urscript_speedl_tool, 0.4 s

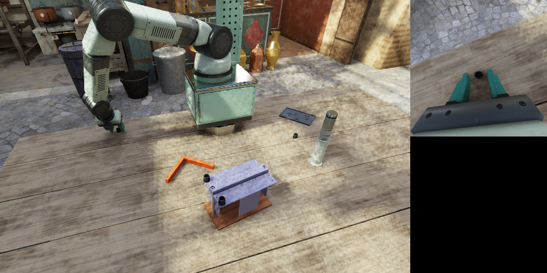R -416 593 864, -4 86 50, 100 0 8, 40. Camera 618, -2 60 80, 100 3 0

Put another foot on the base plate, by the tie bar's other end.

speedl(in_tool([-0.005, 0.001, 0.007, -0.01, 0.01, 0.00]), a=5)
rq_move(162)
